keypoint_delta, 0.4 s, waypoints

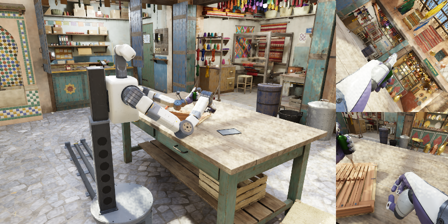R 283 496 1669, -28 87 42, 83 0 56, 1, tips 17 35 106, 18 59 108, 6 43 74, -10 40 66, -21 39 60. L 278 415 1931, 95 -22 -22, -19 17 -97, 0, tips 68 -94 79, 21 -46 88, 5 -39 81, -11 -36 77, -29 -45 78. Base. Camera 609, 0 28 96, 100 1 0

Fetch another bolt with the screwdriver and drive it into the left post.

R500500500503499502496499497t500501500i500500500m500500500r500500500l500500500 L500508500500502499500502499t496499501i500501496m500499495r500499496l500500498 B500500500
